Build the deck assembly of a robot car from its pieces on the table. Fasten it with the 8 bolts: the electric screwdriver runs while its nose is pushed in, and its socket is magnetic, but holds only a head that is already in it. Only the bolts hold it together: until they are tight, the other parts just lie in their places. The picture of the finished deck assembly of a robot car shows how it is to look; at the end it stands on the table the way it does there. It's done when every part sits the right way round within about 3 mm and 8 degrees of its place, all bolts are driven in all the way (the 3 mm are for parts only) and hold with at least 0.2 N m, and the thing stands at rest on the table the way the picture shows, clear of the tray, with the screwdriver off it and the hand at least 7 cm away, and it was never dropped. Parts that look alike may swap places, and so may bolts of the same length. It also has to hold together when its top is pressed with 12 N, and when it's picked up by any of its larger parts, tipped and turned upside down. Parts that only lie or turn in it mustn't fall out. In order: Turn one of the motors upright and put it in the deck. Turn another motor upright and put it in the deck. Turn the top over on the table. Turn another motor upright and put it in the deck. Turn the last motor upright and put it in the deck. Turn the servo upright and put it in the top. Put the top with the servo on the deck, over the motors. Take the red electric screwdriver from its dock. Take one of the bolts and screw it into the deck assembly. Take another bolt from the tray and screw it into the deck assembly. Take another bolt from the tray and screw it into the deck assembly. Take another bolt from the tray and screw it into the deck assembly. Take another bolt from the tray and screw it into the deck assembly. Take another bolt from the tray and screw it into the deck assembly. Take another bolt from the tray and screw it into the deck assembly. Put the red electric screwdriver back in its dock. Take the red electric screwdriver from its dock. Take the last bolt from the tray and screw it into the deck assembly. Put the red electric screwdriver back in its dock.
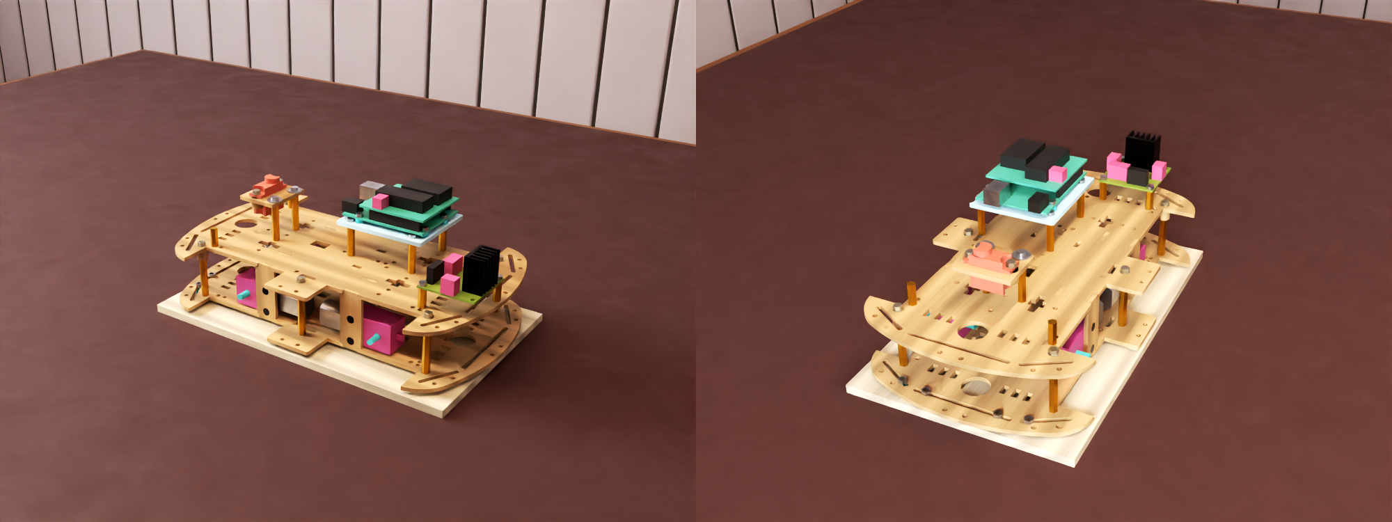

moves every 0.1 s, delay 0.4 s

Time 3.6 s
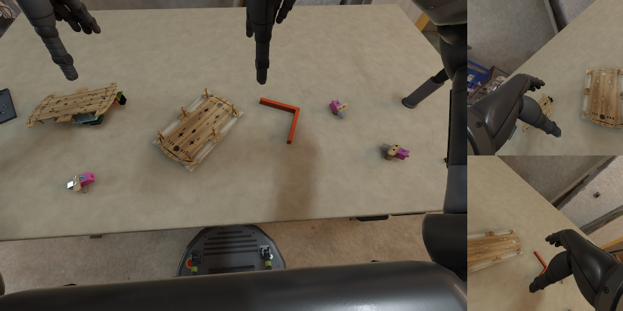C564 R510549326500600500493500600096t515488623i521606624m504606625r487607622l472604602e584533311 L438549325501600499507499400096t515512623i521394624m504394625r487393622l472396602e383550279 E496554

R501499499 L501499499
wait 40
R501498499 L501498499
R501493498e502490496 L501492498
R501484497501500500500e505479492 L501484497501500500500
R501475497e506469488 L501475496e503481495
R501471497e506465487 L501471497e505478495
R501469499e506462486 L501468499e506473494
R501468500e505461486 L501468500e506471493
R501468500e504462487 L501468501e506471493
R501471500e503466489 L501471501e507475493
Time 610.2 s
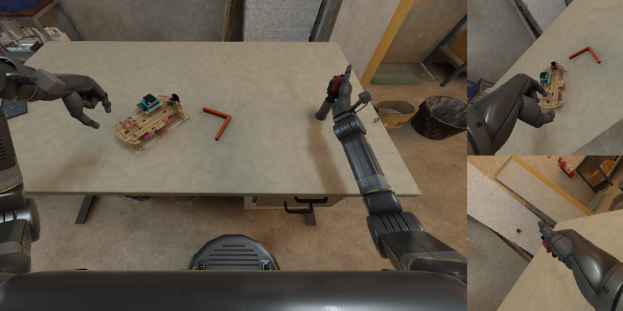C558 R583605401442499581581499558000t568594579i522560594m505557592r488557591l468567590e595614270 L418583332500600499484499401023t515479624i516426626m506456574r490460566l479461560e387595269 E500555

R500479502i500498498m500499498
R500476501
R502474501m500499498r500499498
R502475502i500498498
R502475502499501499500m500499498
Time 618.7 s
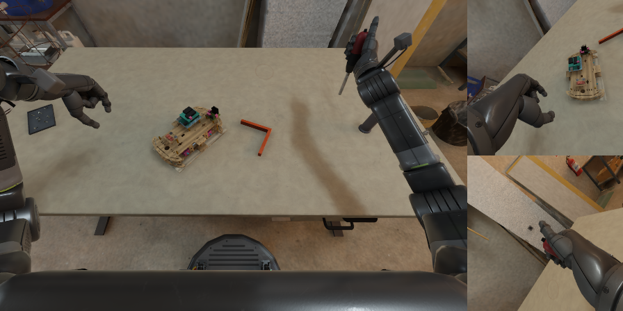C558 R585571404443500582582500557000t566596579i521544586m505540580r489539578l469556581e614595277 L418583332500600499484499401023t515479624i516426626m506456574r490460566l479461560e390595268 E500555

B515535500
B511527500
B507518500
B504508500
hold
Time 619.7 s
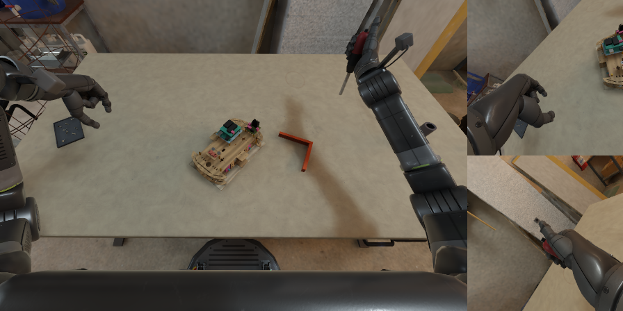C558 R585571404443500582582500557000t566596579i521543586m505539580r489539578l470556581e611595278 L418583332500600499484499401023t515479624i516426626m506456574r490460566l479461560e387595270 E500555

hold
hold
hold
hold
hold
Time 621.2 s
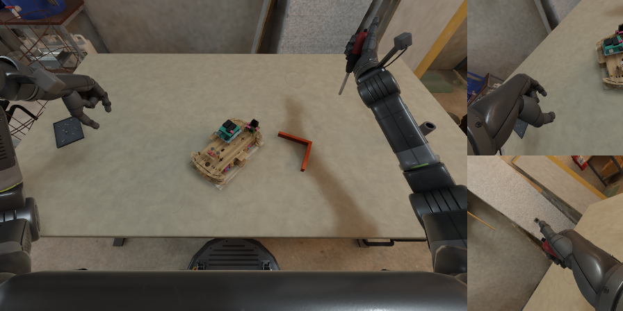C558 R585571404443500582582500557000t566596579i521543586m505539580r489539578l470556581e611595278 L418583332500600499484499401029t515483625i515422626m506456574r490460566l479461560e387595270 E500555

hold
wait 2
L494502501500498500500t500495501i500505501e494497493
L483508504500494500500t500489502i500510502e484492481
L470515507500489500500t500487501i500512501e475485469
L459520510500485500500t500489498i500513494e473482464
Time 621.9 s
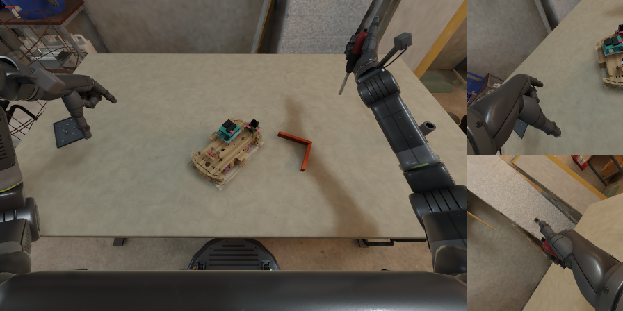C558 R585571404443500582582500557000t566596579i521543586m505539580r489539578l470556581e611595278 L418583332500600499484499401072t515512623i515394624m506456574r490460566l479461560e387595270 E500555

L454522513501483500500t500490492i500511490
L453522515501483500500t500489486i500511484
L454522515501483500500t501490485i501511488
L454521514500483500500t501489489i501511493
L455522513500483501500t501488495i501510498
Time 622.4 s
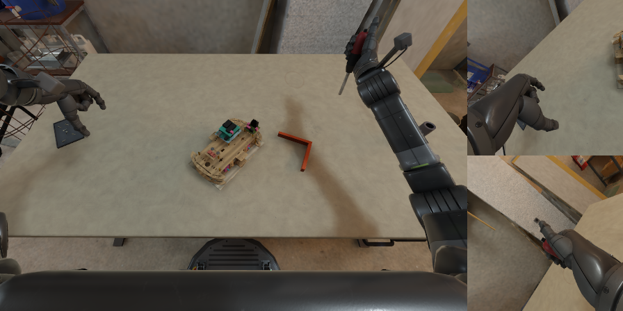C558 R585571404443500582582500557000t566596579i521543586m505539580r489539578l470556581e611595278 L407588335500600499497499400050t515498624i515410624m506456574r490460566l479461560e378590259 E500555

L454523513500483501500t501490499i501511500
L454523513501483501500t501491500i501510500
L454523514501483501500t501494500i501505500
L454523514501483501500t500496500i500503500
L455523515500483500500t500501499i501503499
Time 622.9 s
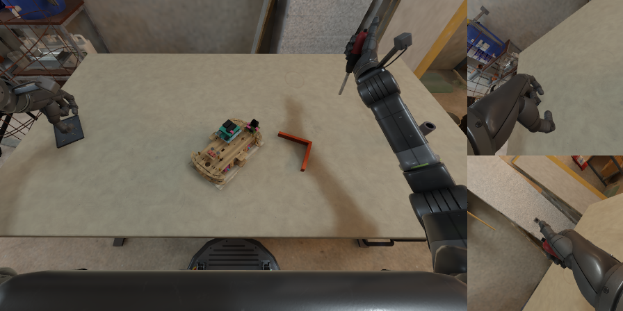C558 R585571404443500582582500557000t566596579i521543586m505539580r489539578l470556581e611595278 L384600343501600499527499404022t516480607i517429608m506456574r490460566l479461560e377591253 E500555

L455523516500482500500t500497497i502509496m500500498r500500498l500500498
L456522517501482501500t501489494i503515492m500500497r500500497
L456522516501483501500t501486494i502513493m500500497l501500497
L457523515501483501500t500501503i498492504m500500502r500500502l500500501
L456522515501483501500t500505504i498488506r500500502
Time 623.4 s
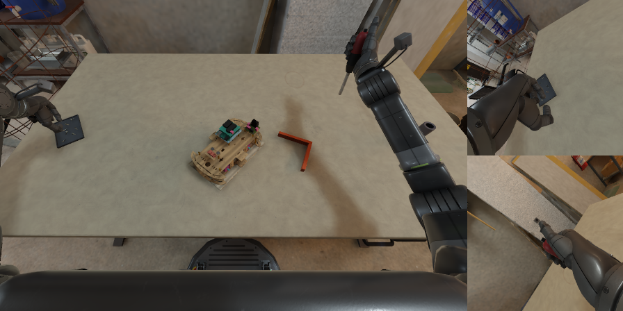C558 R585571404443500582582500557000t566596579i521543586m505539580r489539578l470556581e611595278 L360613350501600499554499416008t517470607i518439608m506456574r490460566l479461560e379592257 E500555

L456521515500483501500r500500502
L461518513500485501500i499497501
L472513510501488501500i499500500
L484507506501493501500i499500500
L494501503
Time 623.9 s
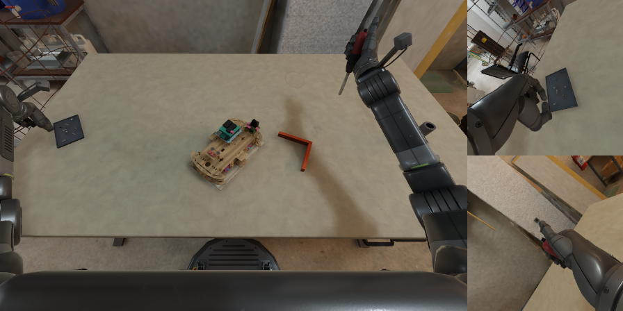C558 R585571404443500582582500557000t566596579i521543585m505539580r489539578l469556581e611595278 L337625358501600500577499436001t518465605i519442607m506456573r490460565l479461559e383590270 E500555

L500498501500499501500
hold
hold
hold
hold
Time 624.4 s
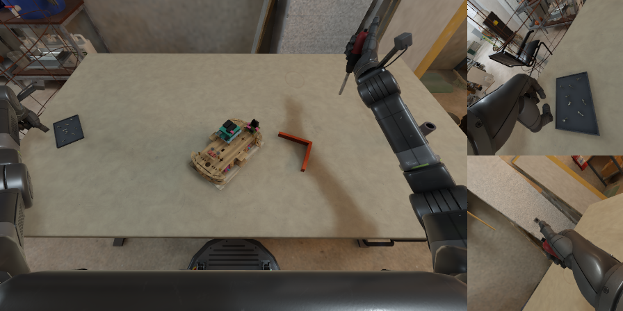C558 R585571404443500582582500557000t566596579i521543585m505539580r489539578l470556581e611595278 L324631362501600500587499450005t518467606i518439608m506456574r490460566l479461559e387582283 E500555

hold
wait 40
L503501497501499500500
L510509491501494500500
L517517485500490500500
L520519483500489500500
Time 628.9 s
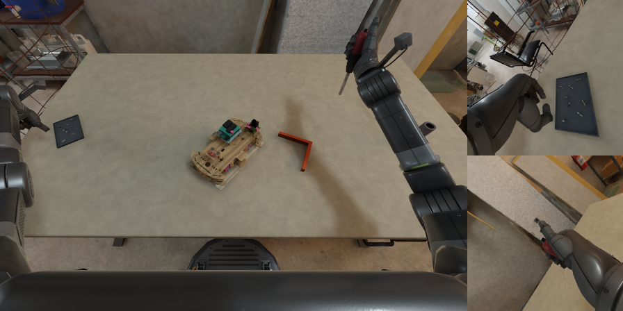C558 R585571404443500582582500557000t566596579i521543585m505539580r489539578l470556581e611595278 L324631362501600500587499451005t518467606i518439608m506456574r490460566l479461559e387582283 E500555

L517515485500491500500
L510508491500495500500
hold
hold
hold
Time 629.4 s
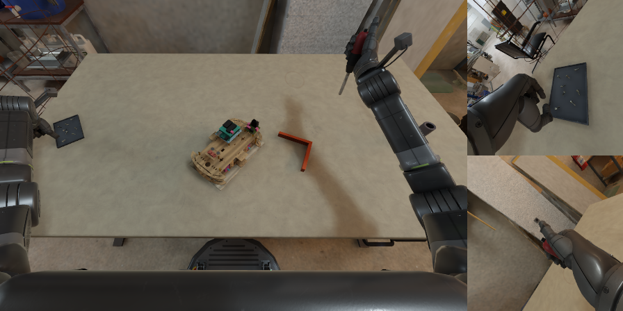C558 R585571404443500582582500557000t566596579i521543585m505539580r489539578l470556581e611595278 L331638357500600501593500462005t518467606i518439608m506456574r490460566l479461559e388590277 E500555

hold
hold
hold
hold
hold
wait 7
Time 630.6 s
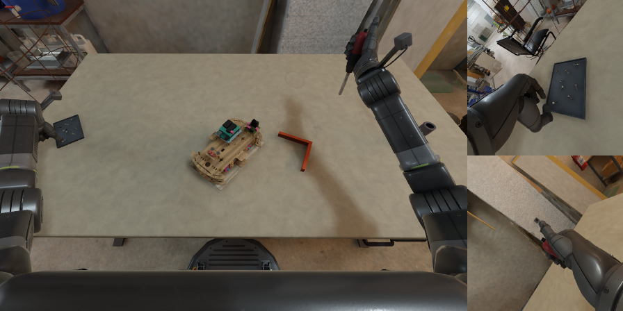C558 R585571404443500582582500557000t566596579i521543585m505539580r489539578l470556581e611595278 L332640356501600500594500465005t518467606i518439608m506456574r490460566l479461559e388593275 E500555

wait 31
L500498499500502500500
L500498499500511500500
L499499500500520500500
L499501501500522500500
L500504502500518500500
L502509504501511500500
L505513505
L505513504
L503510501500500500500
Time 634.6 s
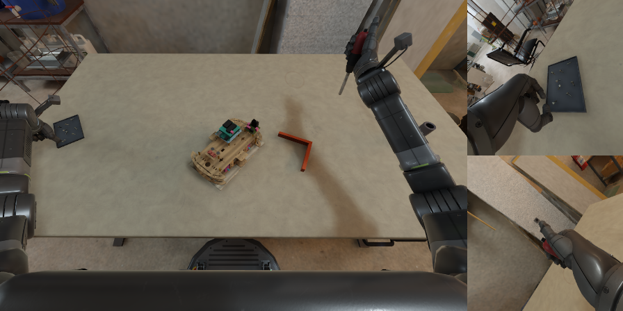C558 R585571404443500582582500557000t566596579i521543585m505539580r489539578l470556581e611595278 L332640356501600500584499445005t518467606i518439608m506456574r490460566l479461559e386593272 E500555

L501505500
hold
hold
hold
hold
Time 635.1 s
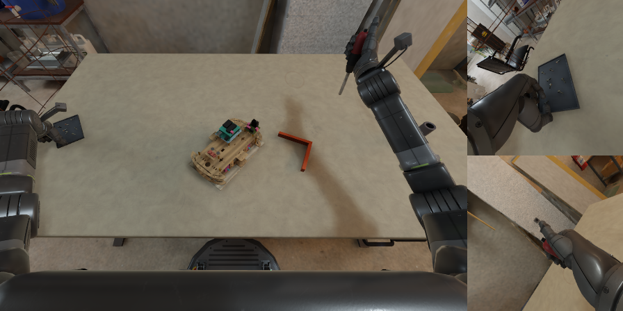C558 R585571404443500582582500557000t566596579i521543585m505539580r489539578l469556581e611595278 L333646358501600500578499437005t518467606i518439608m506456574r490460566l479461559e387594272 E500555

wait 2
L500501499
L500502499
L501503498
Lt499501501
hold
L500502499
hold
